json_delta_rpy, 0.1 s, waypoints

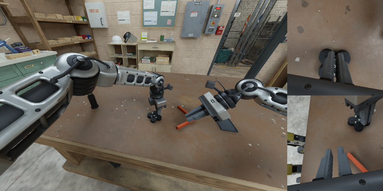R 424 -168 125, 0 71 -71, 100 0 0, 12. L 535 -48 40, 6 -14 -99, -93 -36 -1, 6. Base. Camera 127 7 435, 82 6 -57, 8 -100 0

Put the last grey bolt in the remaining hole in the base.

{"right": {"position": {"x": 0.6, "y": 0.1, "z": -0.5}}, "left": {"position": {"x": 0.4, "y": 0.2, "z": -4.8}, "rotation": {"roll": 0.4, "pitch": 0.4, "yaw": 0.0}, "grip": 0.00}}
